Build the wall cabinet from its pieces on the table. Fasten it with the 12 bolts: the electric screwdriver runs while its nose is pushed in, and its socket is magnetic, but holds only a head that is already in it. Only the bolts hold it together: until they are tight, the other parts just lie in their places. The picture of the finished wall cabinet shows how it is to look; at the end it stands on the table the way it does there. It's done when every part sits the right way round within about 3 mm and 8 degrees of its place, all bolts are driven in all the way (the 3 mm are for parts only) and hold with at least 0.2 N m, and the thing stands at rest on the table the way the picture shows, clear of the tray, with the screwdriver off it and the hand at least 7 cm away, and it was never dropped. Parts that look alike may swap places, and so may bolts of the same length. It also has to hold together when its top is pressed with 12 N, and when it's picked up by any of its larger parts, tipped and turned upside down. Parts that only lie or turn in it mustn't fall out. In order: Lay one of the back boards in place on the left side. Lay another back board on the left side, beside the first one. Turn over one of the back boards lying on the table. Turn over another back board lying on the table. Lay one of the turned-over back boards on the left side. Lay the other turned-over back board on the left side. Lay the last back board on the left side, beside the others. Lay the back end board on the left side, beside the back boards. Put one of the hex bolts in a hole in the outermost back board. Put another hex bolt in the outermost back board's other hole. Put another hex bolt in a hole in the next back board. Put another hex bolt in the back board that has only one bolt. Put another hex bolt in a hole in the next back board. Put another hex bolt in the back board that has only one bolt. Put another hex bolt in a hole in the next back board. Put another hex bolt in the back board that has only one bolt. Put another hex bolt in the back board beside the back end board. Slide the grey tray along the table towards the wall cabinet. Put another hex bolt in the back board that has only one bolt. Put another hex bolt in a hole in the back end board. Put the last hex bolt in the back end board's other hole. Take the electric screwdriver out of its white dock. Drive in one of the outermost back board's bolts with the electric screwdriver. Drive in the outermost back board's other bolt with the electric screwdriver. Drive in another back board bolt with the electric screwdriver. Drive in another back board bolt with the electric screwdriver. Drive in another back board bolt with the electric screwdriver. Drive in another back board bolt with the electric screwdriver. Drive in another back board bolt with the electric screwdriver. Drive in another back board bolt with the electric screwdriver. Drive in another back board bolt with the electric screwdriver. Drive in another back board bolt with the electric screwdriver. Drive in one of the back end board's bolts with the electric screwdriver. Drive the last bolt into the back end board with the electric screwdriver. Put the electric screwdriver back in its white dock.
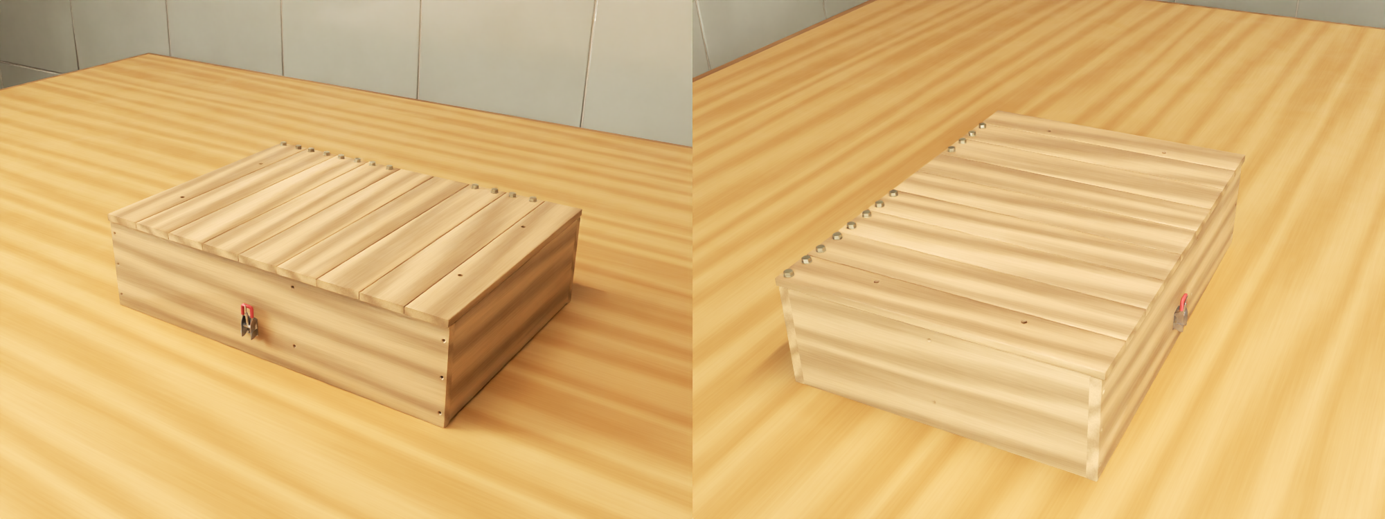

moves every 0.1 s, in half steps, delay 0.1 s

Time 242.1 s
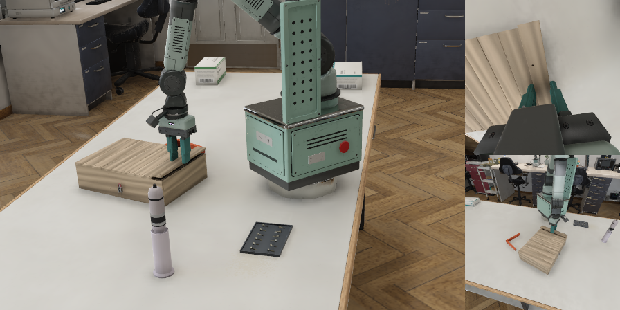C521 R454667677500600500586500448031e481531677

R498506500
R500504500
R500504500
R500504500
R498504500
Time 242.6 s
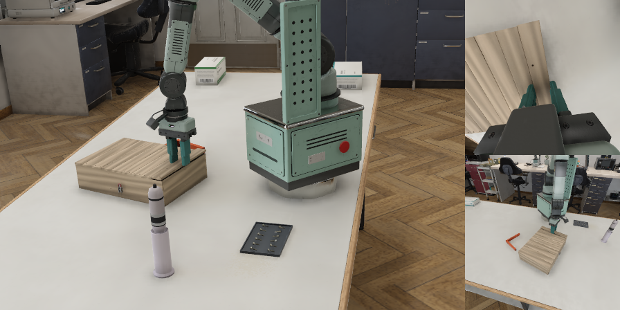C521 R454668677500600501586500448031e480532677

R498504500
hold
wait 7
R500500500500500500515
R500500500500500500507
R500498500
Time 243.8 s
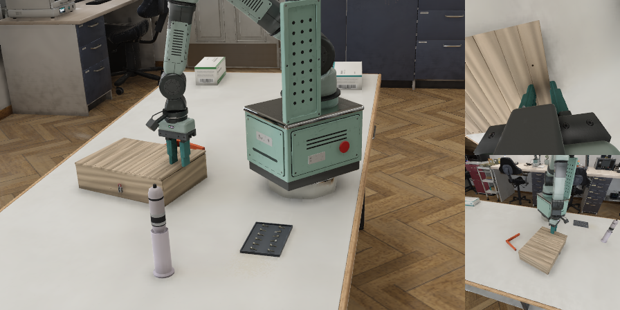C521 R454669676500600501586501448031e479533677

hold
hold
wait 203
R500498500
R500494500
R498490500
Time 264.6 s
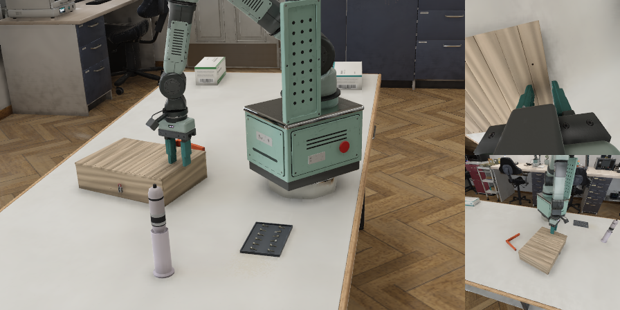C521 R454668676500600501586501448038e480532677

R498484498
R502476490500496502500
R505468481496492501490
R508468461491482505500
R514476439487472508500
